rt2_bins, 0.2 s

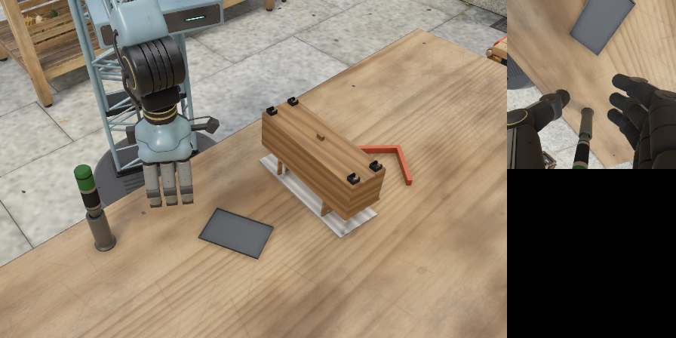R 700 -80 939, -2 -2 -100, 97 -23 -2, 59, tips 0 -45 175, 30 38 178, 0 38 178, -30 38 178. Base. Camera 1377 -184 1638, -65 28 -71, 39 92 0

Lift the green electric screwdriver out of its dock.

0 119 99 124 111 129 122 156 128 128 128 128 128 128 128 128 128 128 128 128 128 128 128
